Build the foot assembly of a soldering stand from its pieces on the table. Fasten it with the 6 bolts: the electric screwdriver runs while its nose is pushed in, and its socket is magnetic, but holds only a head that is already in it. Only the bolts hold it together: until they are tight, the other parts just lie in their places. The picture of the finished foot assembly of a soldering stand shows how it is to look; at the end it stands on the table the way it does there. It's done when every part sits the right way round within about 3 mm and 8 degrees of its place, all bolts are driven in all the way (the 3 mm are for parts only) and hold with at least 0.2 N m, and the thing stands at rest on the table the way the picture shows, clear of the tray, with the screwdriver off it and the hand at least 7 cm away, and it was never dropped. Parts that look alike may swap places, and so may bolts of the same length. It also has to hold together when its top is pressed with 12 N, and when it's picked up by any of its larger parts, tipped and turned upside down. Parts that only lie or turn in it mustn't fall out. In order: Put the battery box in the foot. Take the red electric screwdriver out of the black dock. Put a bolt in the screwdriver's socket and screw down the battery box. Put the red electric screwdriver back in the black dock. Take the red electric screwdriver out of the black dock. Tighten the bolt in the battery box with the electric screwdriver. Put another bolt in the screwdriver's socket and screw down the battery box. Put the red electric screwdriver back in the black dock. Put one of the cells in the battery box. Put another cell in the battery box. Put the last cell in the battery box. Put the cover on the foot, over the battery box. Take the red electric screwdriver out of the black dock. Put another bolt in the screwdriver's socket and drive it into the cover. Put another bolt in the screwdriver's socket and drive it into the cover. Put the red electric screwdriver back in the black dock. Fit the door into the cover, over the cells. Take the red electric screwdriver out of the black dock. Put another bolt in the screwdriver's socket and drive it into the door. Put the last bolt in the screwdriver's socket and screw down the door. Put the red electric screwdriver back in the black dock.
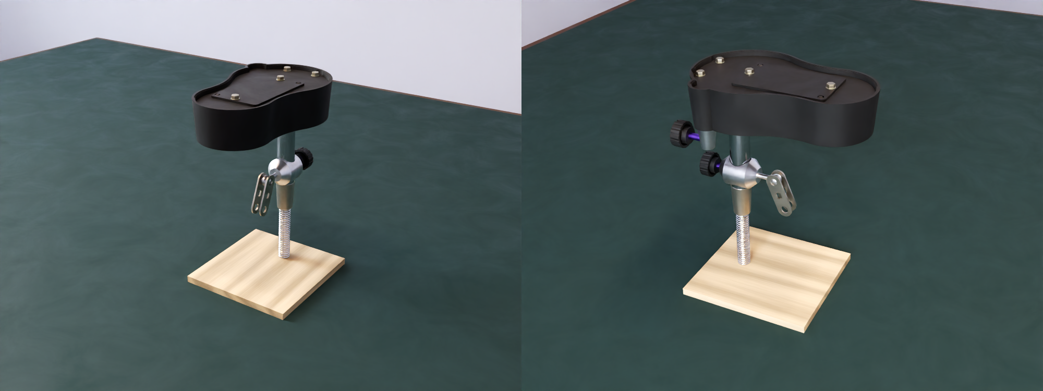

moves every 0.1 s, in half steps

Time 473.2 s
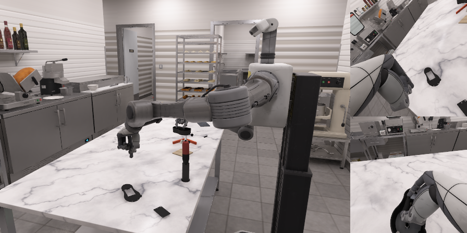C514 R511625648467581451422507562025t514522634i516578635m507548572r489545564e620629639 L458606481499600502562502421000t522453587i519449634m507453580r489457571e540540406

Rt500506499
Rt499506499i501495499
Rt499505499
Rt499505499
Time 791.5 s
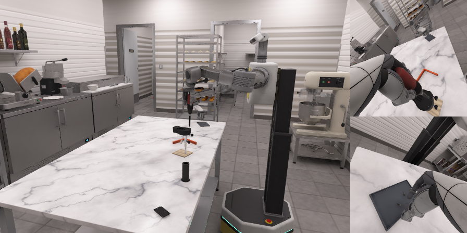C514 R561662832501600499564499423003t517537622i519565624m507547580r489544571e620580825 L526583640502600506523505403028t516468633i525423635m507425635r489428631e587537548

Lt495462483
Lt495462483
Lt495462483
Lt495462483
Lt495462483
Lt495462483
Lt495462483
Lt495462483
Lt495462483
Lt495462483
Lt495462483
L503498499t495462483
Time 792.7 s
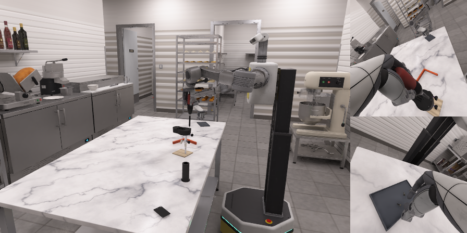C514 R561662832501600499564499423003t517537622i519565624m507547580r489544571e620580825 L526583640502600506523505403028t516468633i525423635m507425635r489428631e587537548

L503504499t495462483
L503510497499500497500t495462483
L505510498t495462483
L503508499t495462483
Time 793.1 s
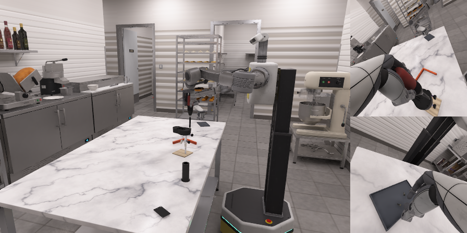C514 R561662832501600499564499423003t517537622i519565624m507547580r489544571e620580825 L526585640503600505523504403028t516468633i525423635m507425635r489428631e586539548

L504506500t495462483
L504502500t495462483
Lt495462483
L503496499t495462483
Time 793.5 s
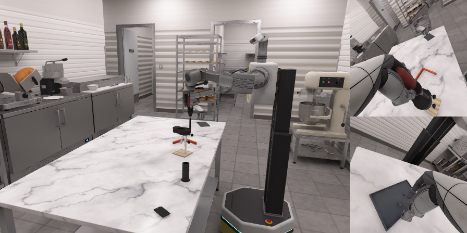C514 R562662832501600499564499423003t517537622i519565624m507547580r489544571e620580825 L526587640503600505523504403028t516468633i525423635m507425635r489428631e586539548

Lt495462483
Lt495462483
Lt495462483
Lt495462483m500511497
Lt495462483
Lt495462483
